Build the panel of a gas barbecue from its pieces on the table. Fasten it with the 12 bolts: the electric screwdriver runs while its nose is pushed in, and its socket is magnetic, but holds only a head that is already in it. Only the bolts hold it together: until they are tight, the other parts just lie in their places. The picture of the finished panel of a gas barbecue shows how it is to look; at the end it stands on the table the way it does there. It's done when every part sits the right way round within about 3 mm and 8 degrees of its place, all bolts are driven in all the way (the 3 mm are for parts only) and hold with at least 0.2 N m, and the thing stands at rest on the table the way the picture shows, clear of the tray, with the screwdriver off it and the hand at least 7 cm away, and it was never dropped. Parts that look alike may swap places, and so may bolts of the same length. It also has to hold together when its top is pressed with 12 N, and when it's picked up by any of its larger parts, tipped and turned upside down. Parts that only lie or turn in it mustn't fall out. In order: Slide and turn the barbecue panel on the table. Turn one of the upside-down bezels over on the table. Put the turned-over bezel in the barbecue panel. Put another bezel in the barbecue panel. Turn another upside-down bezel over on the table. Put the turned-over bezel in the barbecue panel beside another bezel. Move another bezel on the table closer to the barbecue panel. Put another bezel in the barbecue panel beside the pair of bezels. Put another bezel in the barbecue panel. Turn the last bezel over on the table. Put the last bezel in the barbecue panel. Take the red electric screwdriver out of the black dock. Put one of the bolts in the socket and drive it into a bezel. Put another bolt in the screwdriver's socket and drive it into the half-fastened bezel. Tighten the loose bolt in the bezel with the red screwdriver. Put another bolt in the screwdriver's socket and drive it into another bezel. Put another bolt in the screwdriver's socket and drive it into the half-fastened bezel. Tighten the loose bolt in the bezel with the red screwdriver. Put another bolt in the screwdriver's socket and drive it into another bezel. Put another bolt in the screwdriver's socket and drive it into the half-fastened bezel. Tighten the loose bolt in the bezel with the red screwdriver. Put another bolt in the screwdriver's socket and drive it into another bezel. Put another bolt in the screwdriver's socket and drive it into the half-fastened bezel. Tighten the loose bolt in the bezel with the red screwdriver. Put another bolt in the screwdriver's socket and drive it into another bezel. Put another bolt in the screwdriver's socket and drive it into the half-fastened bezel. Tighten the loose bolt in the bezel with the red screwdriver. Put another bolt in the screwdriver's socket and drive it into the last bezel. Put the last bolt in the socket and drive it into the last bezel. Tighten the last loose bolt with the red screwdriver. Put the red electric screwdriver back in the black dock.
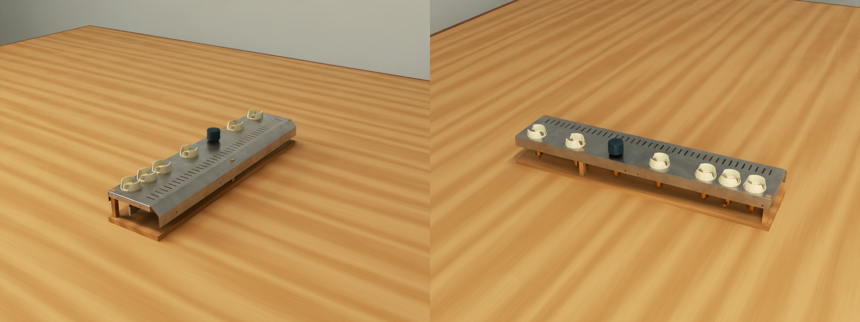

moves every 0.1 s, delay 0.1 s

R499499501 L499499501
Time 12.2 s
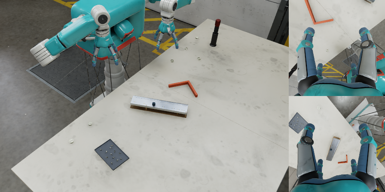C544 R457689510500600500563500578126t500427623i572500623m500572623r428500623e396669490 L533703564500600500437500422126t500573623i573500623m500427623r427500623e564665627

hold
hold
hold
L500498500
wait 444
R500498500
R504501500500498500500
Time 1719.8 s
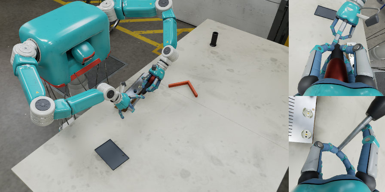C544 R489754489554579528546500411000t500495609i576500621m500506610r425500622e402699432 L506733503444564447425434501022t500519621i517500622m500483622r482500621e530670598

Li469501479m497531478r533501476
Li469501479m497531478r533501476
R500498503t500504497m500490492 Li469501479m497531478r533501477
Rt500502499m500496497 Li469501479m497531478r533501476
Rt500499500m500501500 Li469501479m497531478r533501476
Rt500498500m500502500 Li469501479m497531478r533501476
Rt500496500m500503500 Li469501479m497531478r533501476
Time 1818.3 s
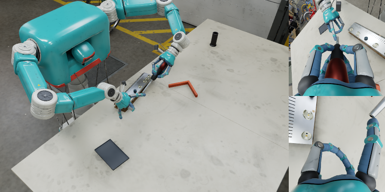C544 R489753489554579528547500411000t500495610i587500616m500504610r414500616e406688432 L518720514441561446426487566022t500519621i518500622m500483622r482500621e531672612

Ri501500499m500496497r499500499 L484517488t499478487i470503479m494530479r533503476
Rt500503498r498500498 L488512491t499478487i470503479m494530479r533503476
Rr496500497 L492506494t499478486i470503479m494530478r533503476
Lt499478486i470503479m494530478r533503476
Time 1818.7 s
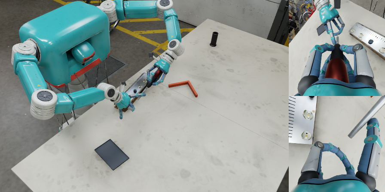C544 R489753489554579529547500412000t500495610i587500616m500504610r414500617e406689432 L512728509441561446426487566022t500519621i518500622m500483622r482500621e531676607

Lt499478487i470503479m494530479r533503476
Lt499478487i470503479m494530479r533503476
L499498501t499478486i470503479m494530478r533503476
Lt499478486i470503479m494530478r533503476
Lt499478487i470503479m494530479r533503476
Lt499478487i470503479m494530479r533503476
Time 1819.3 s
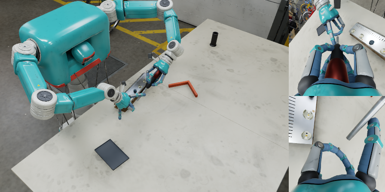C544 R489753489554579529547500411000t500495610i587500615m500504610r408500613e406689432 L512728509441561446426487566022t500519621i518500622m500483622r482500621e531676607

Lt499478486i470503479m494530478r533503476
Lt499478486i470503479m494530478r533503476
Lt499478486i470503479m494530478r533503476
Lt499478487i470503479m494530479r533503476
Lt499478487i470503479m494530479r533503476
Lt499478486i470503479m494530478r533503476
Lt499478486i470503479m494530478r533503476
Lt499478486i470503479m494530478r533503476
Lt499478487i470503479m494530479r533503476
Lt499478487i470503479m494530479r533503476
Lt499478486i470503479m494530478r533503476
Lt499478486i470503479m494530478r533503476
Lt499478486i470503479m494530478r533503476
Lt499478487i470503479m494530479r533503476
Lt499478487i470503479m494530479r533503476
Lt499478486i470503479m494530478r533503476
Lt499478486i470503479m494530478r533503476
Lt499478486i470503479m494530478r533503476
Lt499478486i470503479m494530478r533503476
Lt499478486i470503479m494530478r533503476
Lt499478486i470503479m494530478r533503476
Lt499478487i470503480m494530479r533503477
Lt499478487i470503480m494530479r533503477
Lt499478487i470503479m494530479r533503476
Lt499478487i470503479m494530479r534503476
Lt499478487i470503479m494530479r534503476
Lt499478487i470503479m494530479r533503476
Lt499478487i470503479m494530479r533503477
Lt499478486i470503479m494530478r533503476
Lt499478487i470503479m494530479r533503476
Lt499478487i470503479m494530479r533503476
Lt499478487i470503479m494530479r533503476
Lt499478486i470503479m494530478r533503476
Lt499478486i470503479m494530478r533503476
Lt499478487i470503479m494530479r533503476
Lt499478487i470503479m494530479r533503476
Lt499478487i470503479m494530479r533503476
Lt499478487i470503479m494530479r533503476
Lt499478487i470503479m494530479r533503476
Lt499478487i470503479m494530479r533503476
Lt499478487i470503479m494530479r533503476
Lt499478487i470503479m494530479r533503476
Lt499478487i470503479m494530479r533503476
Lt499478487i470503479m494530479r533503476
Lt499478487i470503479m494530479r533503476
Lt499478487i470503479m494530479r533503476
Lt499478487i470503479m494530479r533503476
Lt499478487i470503479m494530479r533503476
Lt499478487i470503479m494530479r533503476
Lt499478487i470503479m494530479r533503476
Lt499478487i470503479m494530479r533503476
Lt499478487i470503479m494530478r533503476
Lt499478487i470503479m494530478r533503476
Lt499478487i470503479m494530479r533503476
Lt499478487i470503479m494530479r533503476
Lt499478487i470503479m494530479r533503476
Lt499478487i470503479m494530478r533503476
Lt499478487i470503479m494530478r533503476
Lt499478487i470503479m494530479r533503476
Lt499478487i470503479m494530479r533503476
Lt499478487i470503479m494530479r533503476
Lt499478487i470503479m494530478r533503476
Lt499478487i470503479m494530478r533503476
Lt499478487i470503480m494530479r533503476
L499498500t499478487i470503479m494530479r533503476
L497500498t499478487i470503480m494530479r533503476
L495502496t499478487i470503480m494530479r533503476
L493505494t499478487i470503480m494530479r533503476
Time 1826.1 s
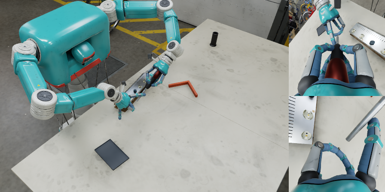C544 R489753489554579529547500411000t500495610i587500615m500504610r408500613e406689432 L511729508441561446426488566022t500519621i518500622m500483622r482500621e531677606

L491505494t499478487i470503480m494530479r533503476
L493504496t499478487i470503480m494530479r533503476
L495502498t499478487i470503480m494530479r533503476
R499497501 Lt499478487i470503480m494530479r533503476
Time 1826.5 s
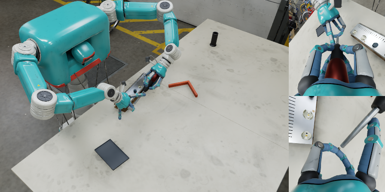C544 R489753489554579529547500411000t500495610i587500615m500504610r408500613e406689432 L508731506442561446426488566022t500519621i518500622m500483622r482500621e531678604

Lt499478487i470503480m494530479r533503476
Lt499478487i470503480m494530479r533503476
Lt499478487i470503480m494530479r533503476
R500499500 Lt499478487i470503480m494530479r533503476
Lt499478487i470503480m494530479r533503476
Lt499478487i470503480m494530479r533503476
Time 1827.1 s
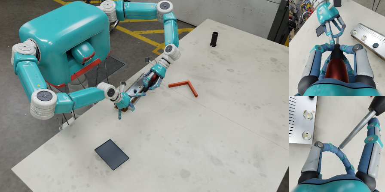C544 R489753489554579529546500411000t500495610i587500615m500504610r408500613e406688432 L508731505441561446426487566022t500519621i518500622m500483622r482500621e531679603

L499498500t499478487i470503480m494530479r533503476
Lt499478487i470503480m494530479r533503476
Lt499478487i470503480m494530479r533503476
Lt499478487i470503480m494530479r533503476
Lt499478487i470503480m494530479r533503476
Lt499478487i470503480m494530479r533503476
Lt499478487i470503480m494530479r533503476
Lt499478487i470503480m494530479r533503476
Lt499478487i470503480m494530479r533503476
Lt499478487i470503480m494530479r533503476
L499499501t499478487i470503480m494530479r533503476
L498500501t499478487i470503480m494530479r533503476
L497501500t499478487i470503480m494530479r533503476
L497502498t499478487i470503480m494530479r533503476
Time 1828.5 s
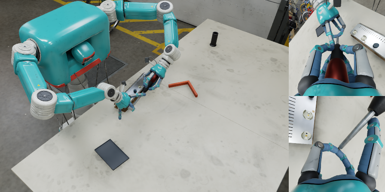C544 R489753489554579529547500411000t500495610i587500615m500504610r408500613e406688432 L508732505441561446426488566022t500519621i518500622m500483622r482500621e531679603

L497502498t499478487i470503480m494530479r533503476
L497501499t499478487i470503480m494530479r534503476
L498499499t499478487i470503480m494530479r534503476
Rm500495497 L499499498502498501500t499478487i470503479m494530479r533503476
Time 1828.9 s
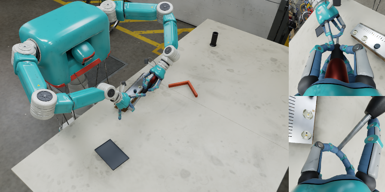C544 R489753489554579529546500411000t500495610i587500615m500504610r408500613e406688431 L507733505441561446426487566022t500519621i518500622m500483621r482500621e531680602

L499499498512488510500t499478487i470503480m494530479r533503477e499490495
L499499499523475520500t499478487i470503480m494530479r533503477
L498498500528469524500t499478487i470503479m494530479r533503476
L498499500529468526500t499478487i470503480m494530479r533503477
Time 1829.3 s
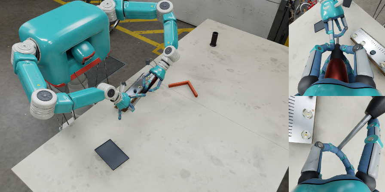C544 R489753489554579528546500411000t500495610i587500615m500504611r408500613e406688432 L507733504442561446419465548022t500519621i518500622m500483622r482500621e531676601

L499499500530467526500t499478487i470503480m494530479r533503477e497480491
L499499500529469525500t499479487i470503479m494530478r533503477
R499498502 L499498500518480516500t499479487i470503479m494530478r533503476
L499499500506492505500t499479487i470503479m494530478r533503476
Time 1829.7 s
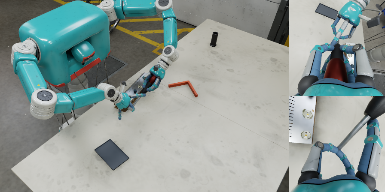C544 R489753489554579529546500411000t500495610i587500616m500504611r408500613e406688432 L507733504443563447433428486022t500519621i518500622m500483622r482500621e530668598

L499499500501498500500t499479487i470503479m494530478r533503477
Lt499479487i470503479m494530478r532503477
Lt499479487i470503479m494530478r532503477
Lt499479487i470503479m494530479r533503477
